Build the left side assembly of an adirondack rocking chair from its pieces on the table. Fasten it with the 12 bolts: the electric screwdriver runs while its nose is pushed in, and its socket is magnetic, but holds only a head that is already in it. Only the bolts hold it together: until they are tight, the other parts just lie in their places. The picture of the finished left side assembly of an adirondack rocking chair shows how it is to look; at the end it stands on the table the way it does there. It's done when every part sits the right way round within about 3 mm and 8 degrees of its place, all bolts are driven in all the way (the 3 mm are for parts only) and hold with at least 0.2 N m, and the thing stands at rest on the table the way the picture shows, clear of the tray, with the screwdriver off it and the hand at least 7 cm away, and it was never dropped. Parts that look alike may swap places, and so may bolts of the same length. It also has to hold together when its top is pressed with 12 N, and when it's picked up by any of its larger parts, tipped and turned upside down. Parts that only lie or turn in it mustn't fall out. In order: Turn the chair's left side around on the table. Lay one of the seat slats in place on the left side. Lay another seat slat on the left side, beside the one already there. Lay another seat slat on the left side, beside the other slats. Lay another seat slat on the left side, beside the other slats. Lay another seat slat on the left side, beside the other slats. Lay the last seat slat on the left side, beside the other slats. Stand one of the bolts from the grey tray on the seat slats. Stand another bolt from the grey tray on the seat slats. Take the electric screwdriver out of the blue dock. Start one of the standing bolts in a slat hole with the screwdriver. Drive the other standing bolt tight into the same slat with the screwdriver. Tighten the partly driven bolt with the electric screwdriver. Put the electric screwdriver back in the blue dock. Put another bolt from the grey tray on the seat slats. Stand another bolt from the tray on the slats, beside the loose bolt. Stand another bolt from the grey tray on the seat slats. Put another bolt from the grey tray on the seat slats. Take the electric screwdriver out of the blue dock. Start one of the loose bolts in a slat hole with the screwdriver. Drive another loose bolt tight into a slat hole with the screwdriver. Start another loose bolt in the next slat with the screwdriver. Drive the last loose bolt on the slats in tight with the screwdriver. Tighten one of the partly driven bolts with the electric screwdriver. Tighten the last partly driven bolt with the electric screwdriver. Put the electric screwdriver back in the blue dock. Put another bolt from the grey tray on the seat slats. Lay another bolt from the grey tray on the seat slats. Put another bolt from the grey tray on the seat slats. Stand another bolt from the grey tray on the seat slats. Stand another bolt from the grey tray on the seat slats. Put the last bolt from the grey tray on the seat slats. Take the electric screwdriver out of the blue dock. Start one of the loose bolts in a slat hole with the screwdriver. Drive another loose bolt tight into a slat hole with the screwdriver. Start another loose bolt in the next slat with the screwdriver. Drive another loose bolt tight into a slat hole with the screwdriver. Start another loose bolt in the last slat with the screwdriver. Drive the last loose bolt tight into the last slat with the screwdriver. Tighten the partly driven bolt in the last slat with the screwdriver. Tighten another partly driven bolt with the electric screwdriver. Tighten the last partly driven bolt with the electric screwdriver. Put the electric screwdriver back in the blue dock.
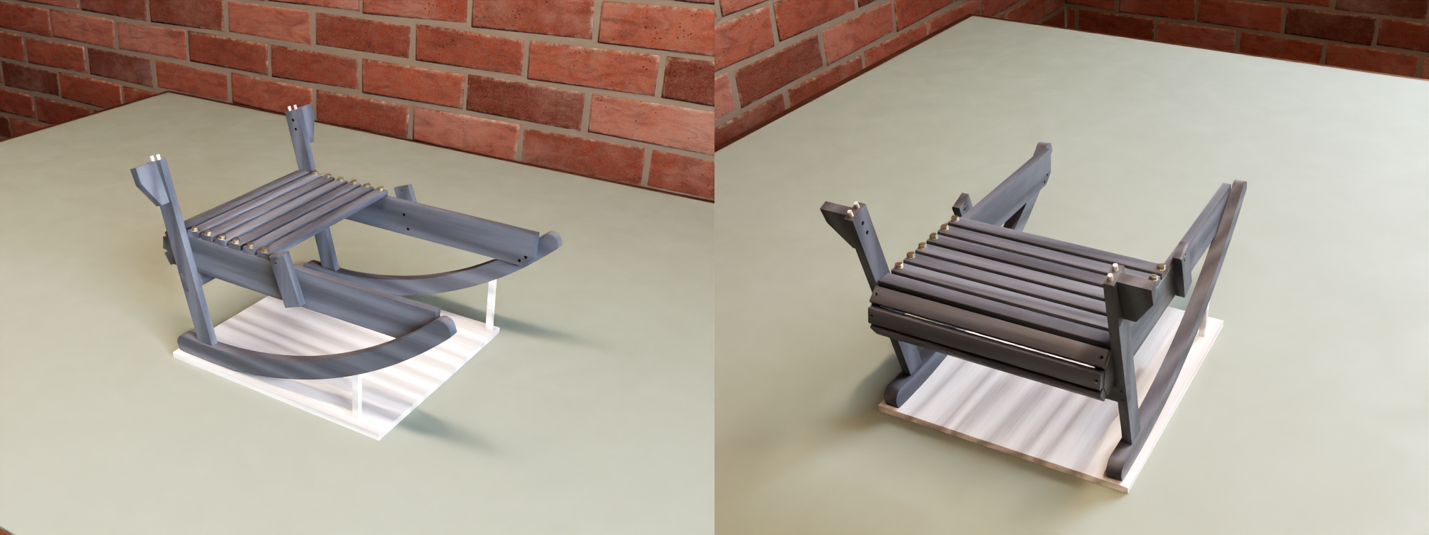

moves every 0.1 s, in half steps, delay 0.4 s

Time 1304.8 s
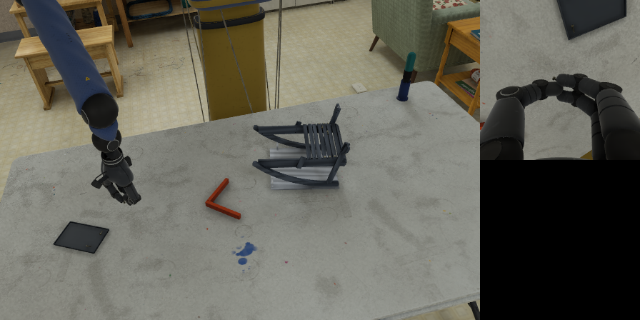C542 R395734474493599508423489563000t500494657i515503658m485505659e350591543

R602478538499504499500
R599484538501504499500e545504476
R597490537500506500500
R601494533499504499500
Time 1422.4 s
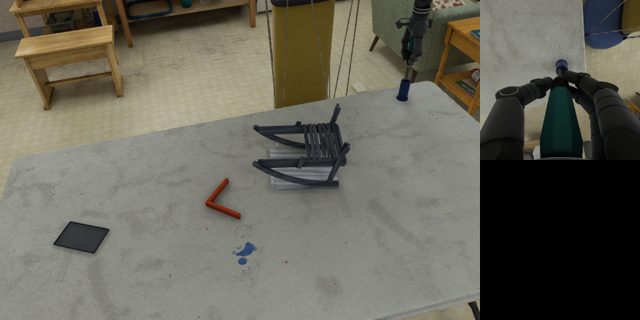C542 R652709629499600499500501600019t500477676i515516677m485519677e570576582

hold
hold
hold
hold
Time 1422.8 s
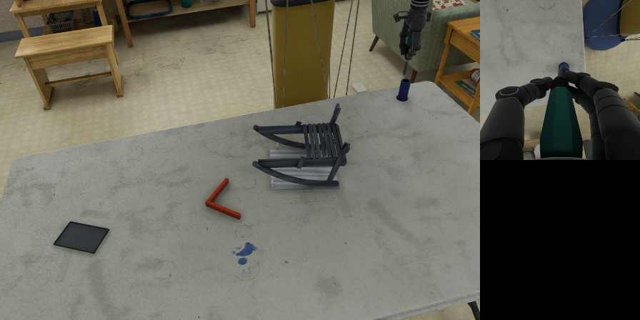C542 R649702626499600499501501600019t500477676i515516677m485519677e564571580

hold
hold
hold
hold
hold
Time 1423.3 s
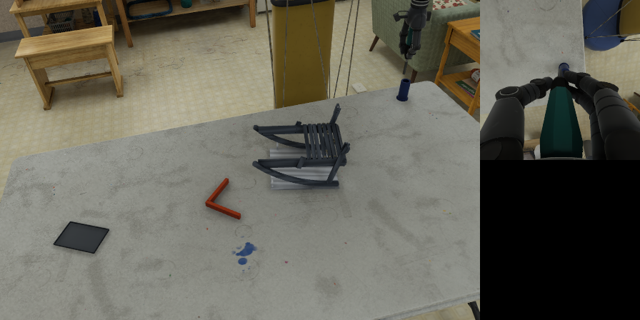C542 R648701625499600500501500600019t500477676i515516677m485519677e564570580

hold
hold
hold
hold
hold
hold
hold
hold
hold
Ri500484494
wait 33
Rm500483493
R500496500
R494496495
R487496485
R477494472
R465494459
R455494443
R449492432
R443490427e422482481
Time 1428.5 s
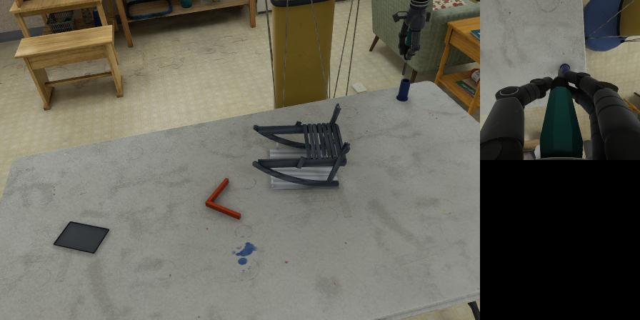C542 R647701624499600500501500600019t500477676i515516678m485519677e562570579

R439488425500502500500
R439488425
R441488425
R441492422e428484492
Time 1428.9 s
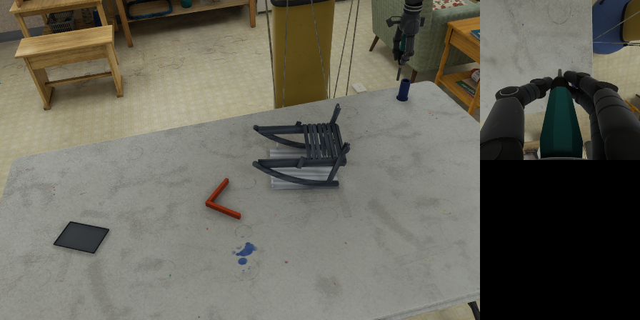C542 R637701612499600500500500600019t500477676i515516678m485519677e549568576

R441492420
R440490421
R438490422e432488496
R441490425497500500500
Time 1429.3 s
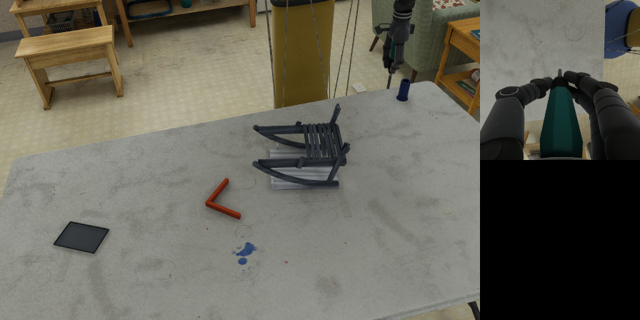C542 R623699595499600500501500600018t500477676i515516678m485519677e531565573

R441490425
R441494428e442494503
R441488425
R438488422
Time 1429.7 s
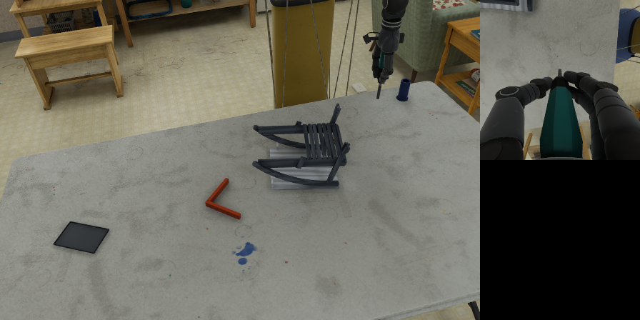C542 R609698577499600500501500600018t500477676i515516678m485519677e515561572

R437486421e451490506
R440488424
R441488425
R441490425e468496505
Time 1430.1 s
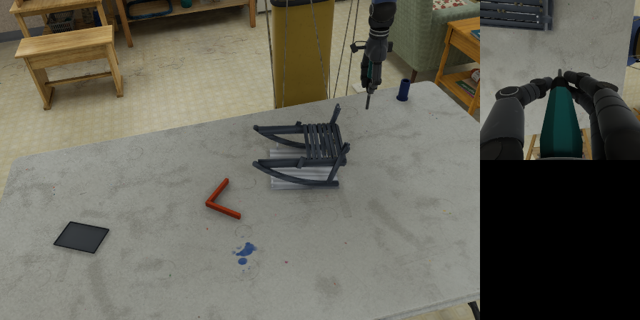C542 R597697562499600499501501600018t500477676i515516678m485519677e503559573

R441490425499502499500
R441490425
R439492425e480500503
R443492427
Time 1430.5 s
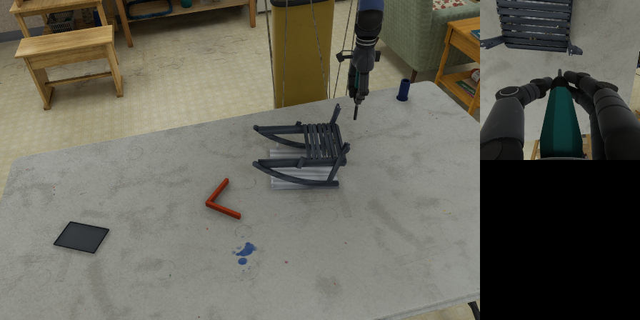C542 R581695543499600499501501600018t500477676i515516678m485519677e493557574

R447490434
R456490445
R466490460
R478492474
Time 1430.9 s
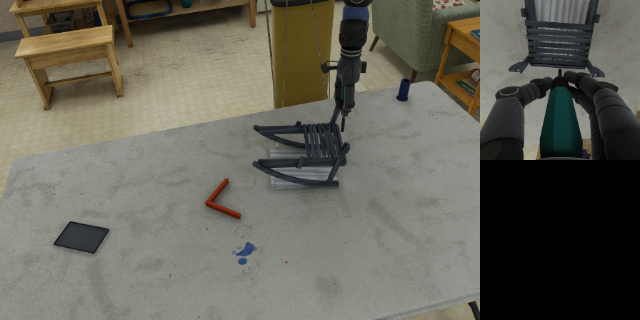C542 R567695526500600499502501600018t500477676i515516678m485519677e486556576

R487494485
R496494496
hold
hold
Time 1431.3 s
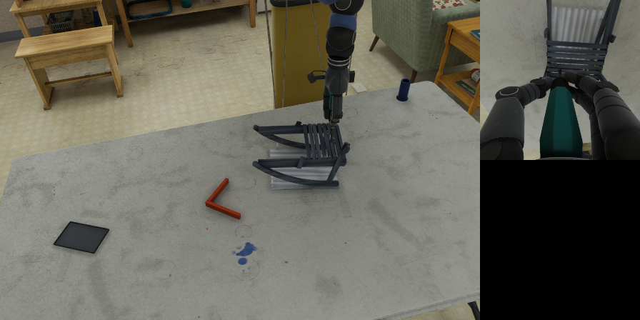C542 R558694514500600499502501600018t500477676i515516678m485519677e484556576

hold
hold
Ri500484493
hold
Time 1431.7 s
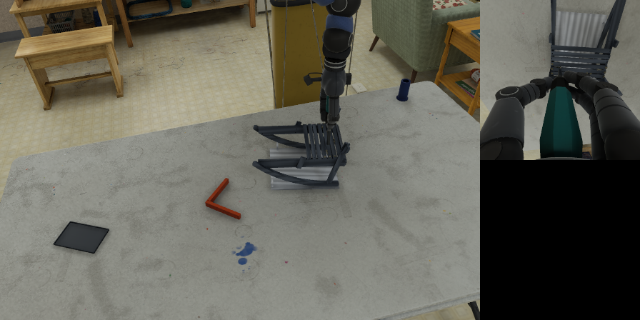C542 R555694511499600499502501600018t500477676i515516678m485519677e483556576

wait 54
R501500501
R504506498
R507514496
R510520493
R508520494
R506514497
R503506500
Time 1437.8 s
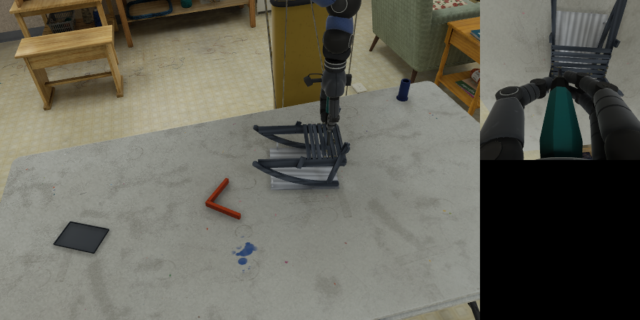C542 R555695511499600499502501600018t500477676i515515678m485519677e484557576

R502504504
R499502504
hold
R499496501
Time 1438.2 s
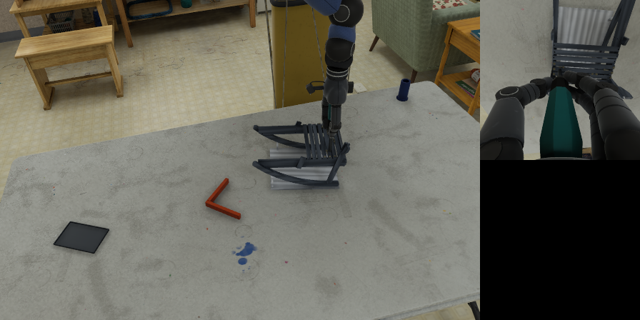C542 R557700509499600499502501600018t500477676i515515678m485519677e487561575

R499496501
R497494503e510502498
R497494503
R499490501
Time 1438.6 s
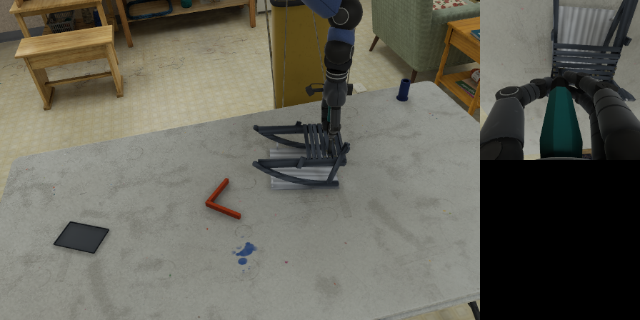C542 R556701509499600499502501600018t500477676i515515678m485519677e487562575

R501484501
R503484503
R501484501
hold
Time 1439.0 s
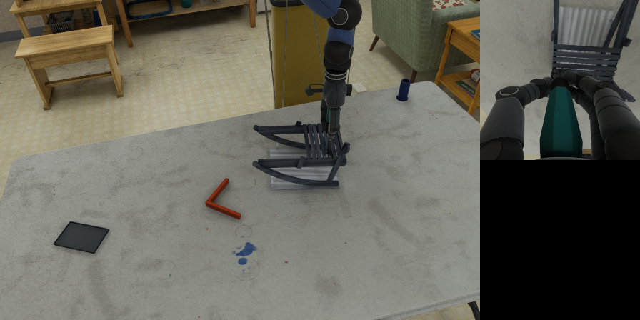C542 R556702509499600499502501600018t500477676i515515678m485519677e487561575

R500492503
hold
hold
hold
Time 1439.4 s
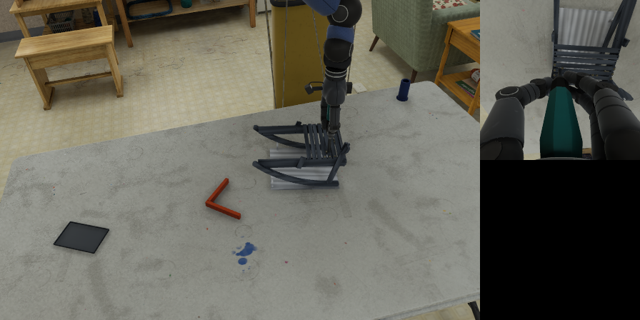C542 R556700508499600499502501600018t500477676i515515678m485519677e486560575

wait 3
R502492504m500482493
R502486507
R500482508
R502480510
R502480510
R503480511
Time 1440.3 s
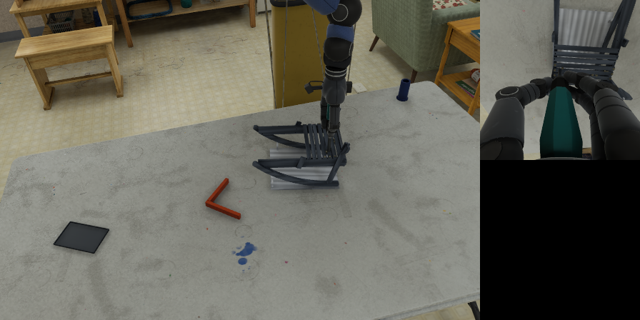C542 R555699508499600499502501600018t500477676i515515678m485519677e486559575

R503480511
R503482508
R503486506
hold
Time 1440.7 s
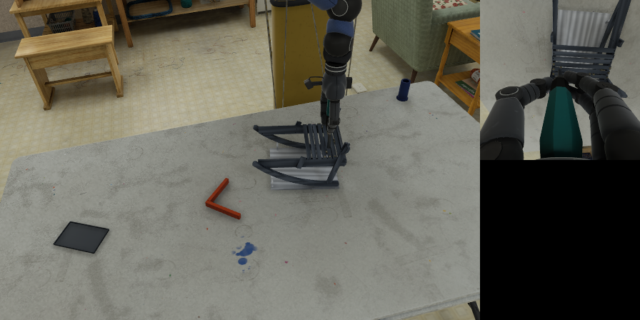C542 R555696510499600498502502600018t500477676i515515677m485519677e484557576

hold
R502494504
hold
hold
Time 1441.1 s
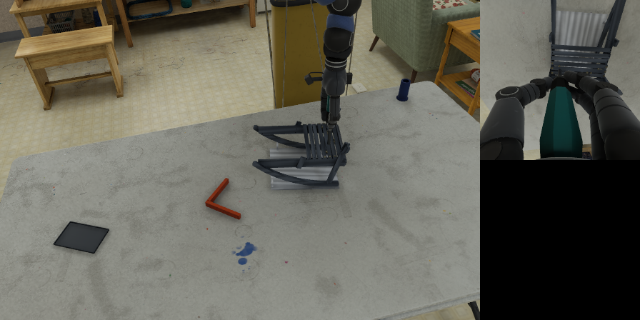C542 R555693511499600498502502600018t500477676i515515677m485519677e483556576

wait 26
R501496501
R501500501
R499508501
R497518500
R497522500
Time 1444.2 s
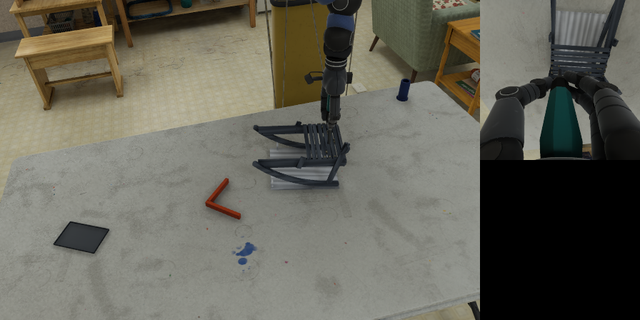C542 R556693511499600499502501600018t500477676i515515677m485519677e483556576

R497520500
R497514503
R499508504
R500502503
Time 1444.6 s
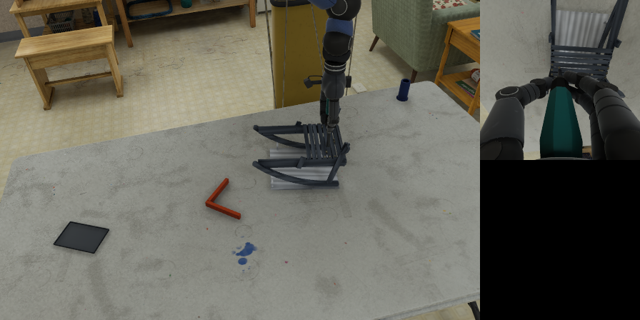C542 R555697511499600499502501600018t500477676i515515677m485519677e484558576

R501500501
R501500501
R501502501e513506495
R500504503
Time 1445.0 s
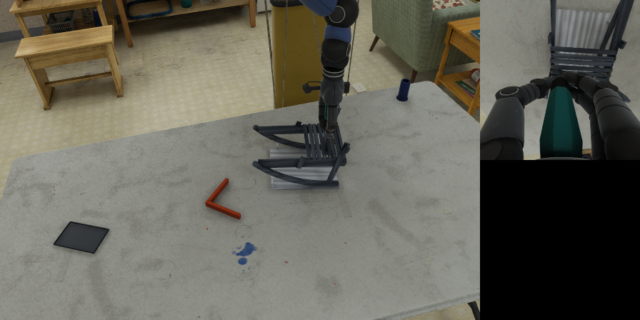C542 R554701511499600499502501600018t500477676i515515677m485519677e484561576

R500506503
hold
hold
hold
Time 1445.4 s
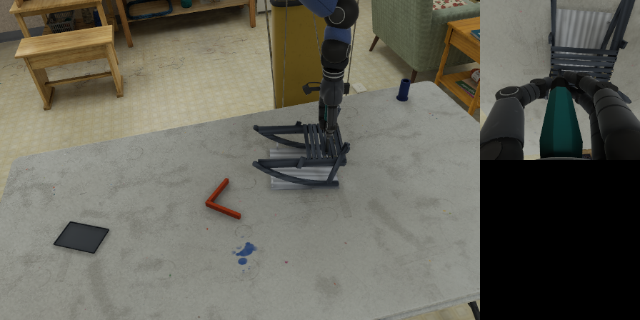C542 R554701510499600499502501600018t500477676i515515677m485519677e485561576

hold
hold
hold
hold
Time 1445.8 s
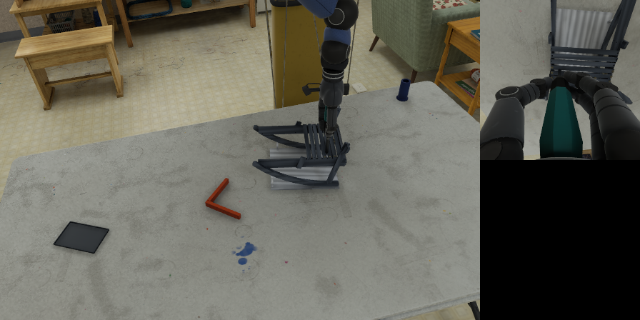C542 R554702510500600498502502600018t500477676i515515677m485519677e485561575

hold
hold
hold
hold
hold
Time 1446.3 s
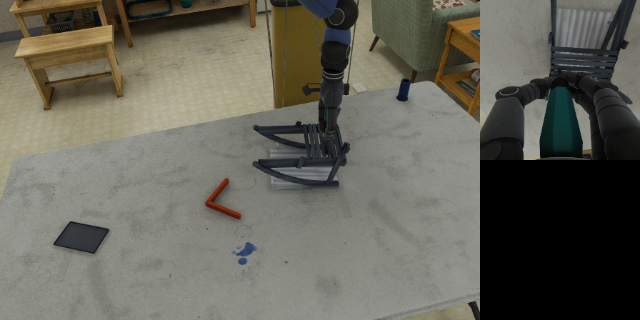C542 R554702510500600499502501600018t500477676i515515677m485519677e485561575

hold
hold
hold
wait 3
Ri500485494
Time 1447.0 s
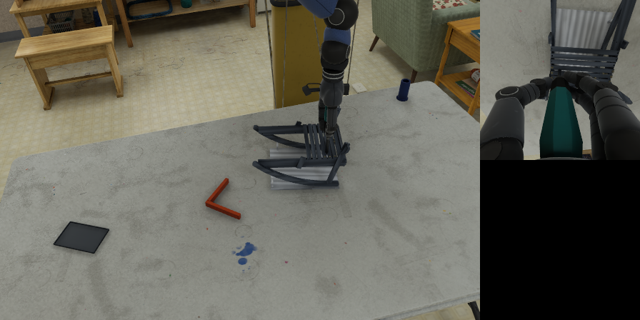C542 R554702510500600499502501600018t500477676i515515677m485519677e485561575

hold
hold
hold
hold
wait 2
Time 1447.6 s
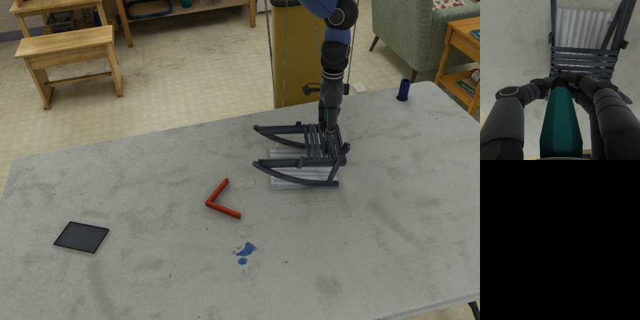C542 R554702510500600499502501600018t500477676i515515677m485519677e485561575

hold
hold
hold
hold
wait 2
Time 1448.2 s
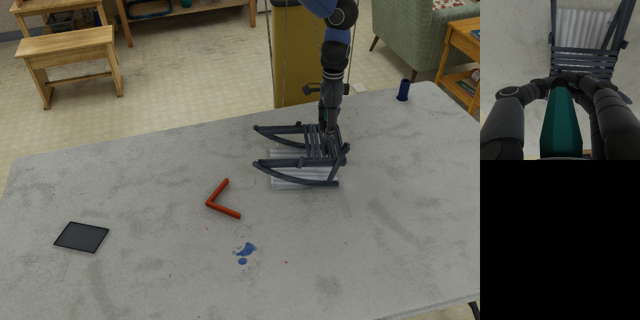C542 R554702510500600499502501600018t500477676i515515677m485519677e485561575

hold
hold
hold
hold
hold
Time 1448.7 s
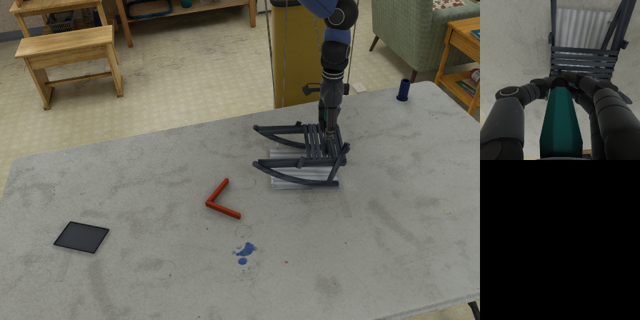C542 R554702510500600499502501600018t500477676i515515677m485519677e485561575

hold
hold
hold
hold
hold
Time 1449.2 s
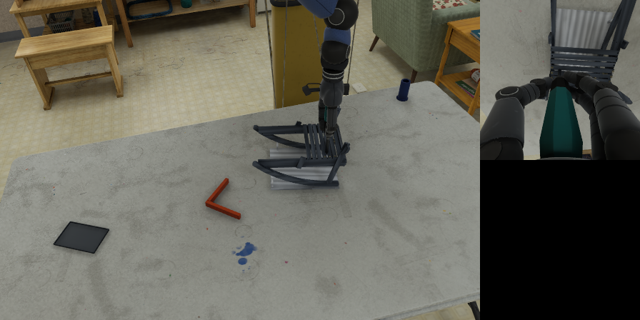C542 R554702510500600499502501600018t500477676i515515677m485519677e485561575

hold
hold
hold
hold
hold
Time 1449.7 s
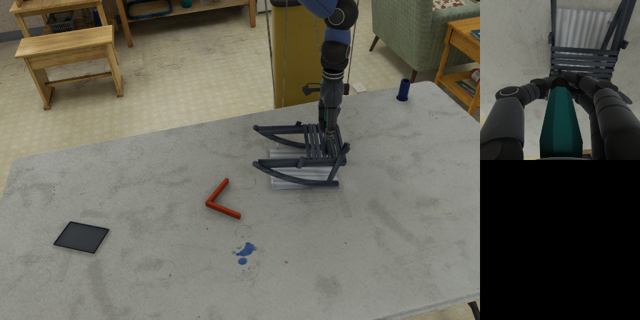C542 R554702510500600499502501600018t500477676i515515677m485519677e485561575

hold
hold
hold
hold
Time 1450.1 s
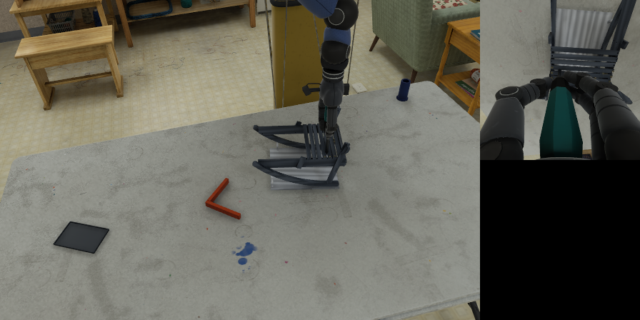C542 R554702510500600499502501600018t500477676i515515677m485519677e485561575

hold
hold
R503498503
R503494503
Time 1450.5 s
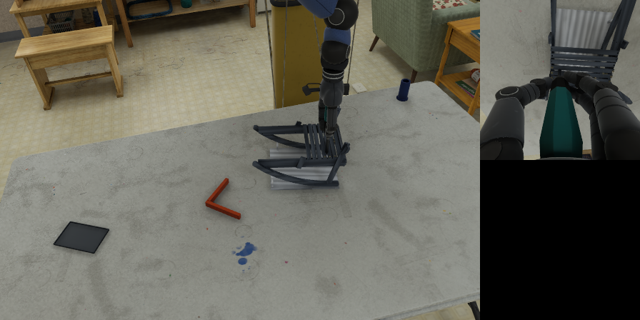C542 R554702510500600499502501600018t500477676i515515677m485519677e485561575

R500492503
R500486503
R502478504
R502472504
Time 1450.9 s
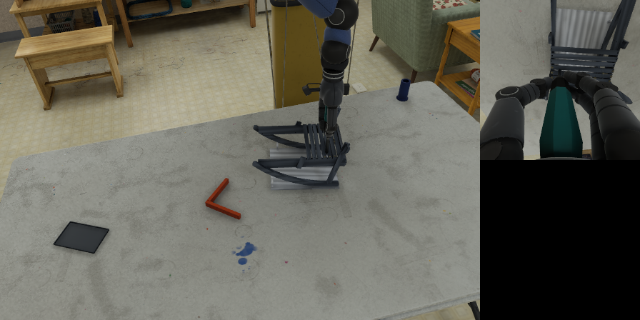C542 R554702510499600499502501600018t500477676i515515677m485519677e485561575

R500472503
R496472496
R488474489
R483480484
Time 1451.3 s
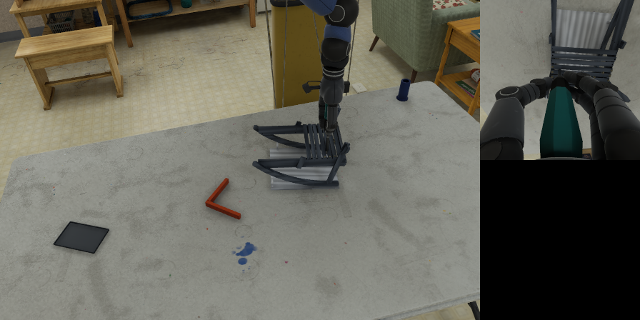C542 R554699510499600498502502600018t500477676i515515677m485519677e484560576

R481484482
R484488482
R487492485
R491496492
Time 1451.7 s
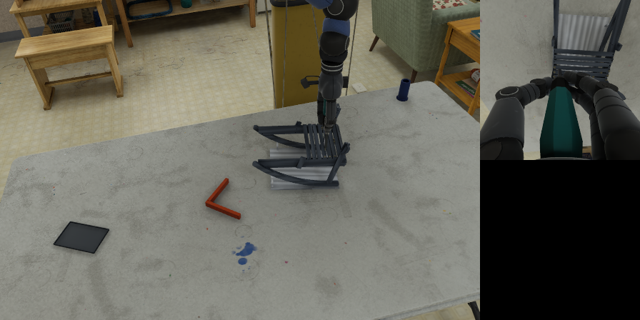C542 R552695508499600498502502600018t500477676i515515677m485519677e483557576

hold
hold
R502494504
hold
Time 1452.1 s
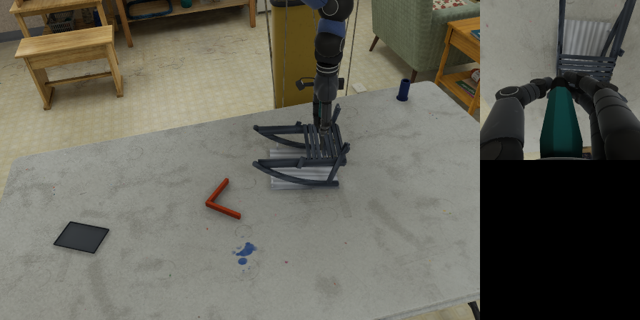C542 R548694504499600499502501600018t500477676i515515677m485519677e482557576

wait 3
Rt500521492
hold
R502494504
hold
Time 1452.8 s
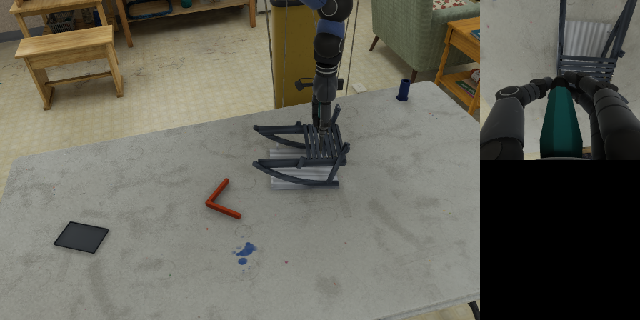C542 R548694504499600499502501600018t500477676i515515677m485519677e482557576

hold
hold
hold
hold
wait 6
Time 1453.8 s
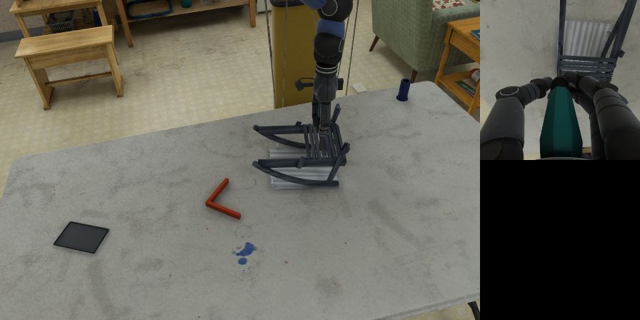C542 R548694504499600499502501600018t500477676i515515677m485519677e482557576

hold
hold
hold
hold
Rm500482492
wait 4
R500498503
R500504503
R500510503
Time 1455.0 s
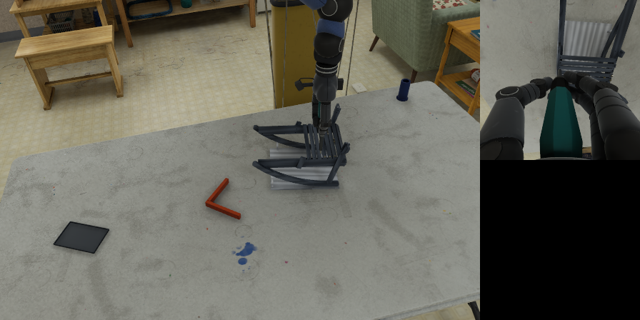C542 R548694504499600499502501600018t500477676i515515677m485519677e482557576

R500512503
R500510503
R500506503
hold
R502498504
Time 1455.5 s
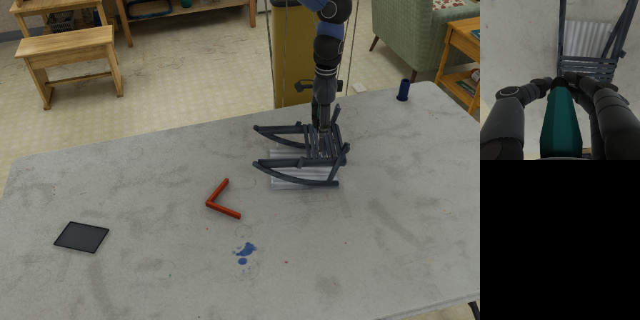C542 R548696504499600499502501600018t500477676i515515677m485519677e482558576

R503498503
R503498503
hold
R500496503
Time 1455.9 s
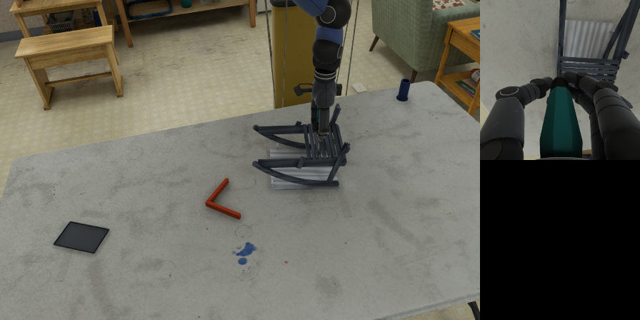C542 R547698504499600499502501600018t500477676i515515677m485519677e482559576

hold
hold
hold
hold
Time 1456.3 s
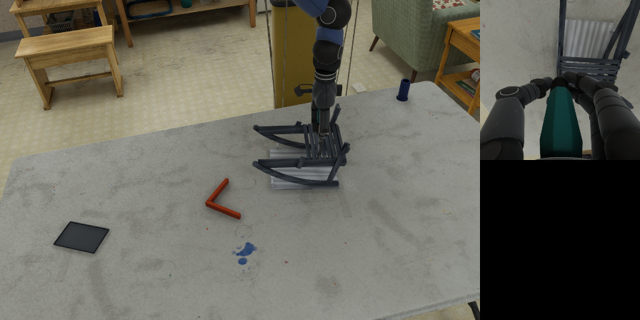C542 R548699504499600499502501600018t500477676i515515677m485519677e483560576

hold
hold
hold
hold
hold
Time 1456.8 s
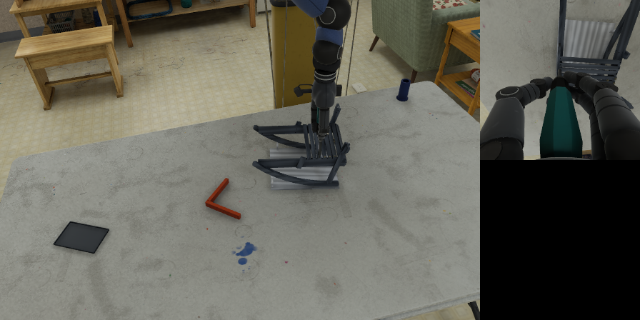C542 R547699504499600499502501600018t500477676i515515677m485519677e482560576

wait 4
R503496503
R503498503
R503498506
R503496506
R503494506
R503494506
hold
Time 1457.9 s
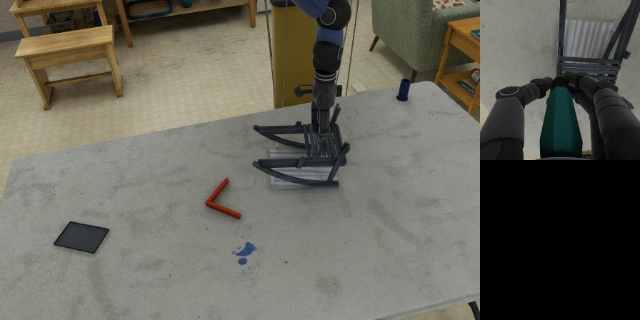C542 R548699504499600499502501600018t500477676i515515677m485519677e483560576

R502496504
R503500503
R503500503
hold
R502496504
